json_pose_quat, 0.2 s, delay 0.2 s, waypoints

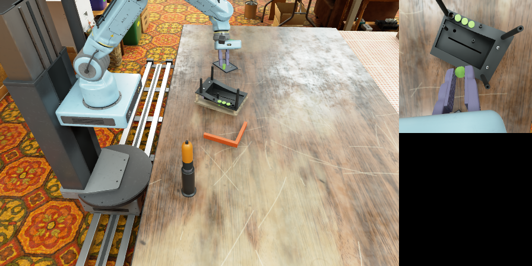R 574 78 917, 8 -49 -87, -97 -23 4, 15. Base. Camera 550 -967 1508, -5 72 -69, 100 7 0
{"arm": {"position": [0.574, 0.078, 0.917], "rotation": [0.175, 0.761, -0.595, 0.191], "gripper": 0.015}, "base": [0.000, 0.000, 0.000]}

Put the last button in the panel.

{"arm": {"position": [0.600, -0.001, 0.887], "rotation": [0.123, 0.887, -0.382, 0.229], "gripper": 0.009}}
